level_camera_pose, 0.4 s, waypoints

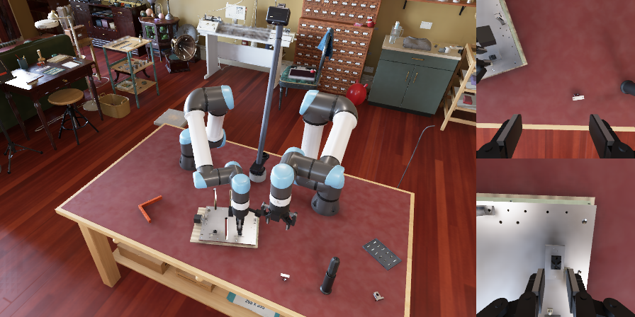R 30 1170 995, 0 100 0, -6 0 -100, 24. L 174 969 847, 5 99 11, 92 0 -40, 71. Camera 1252, 1 61 79, 100 -2 0
R507792499500600500494500400024 L544742462505599511592500460071

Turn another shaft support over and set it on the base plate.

R503773501504600503533502406031 L547760447514593535594499465057
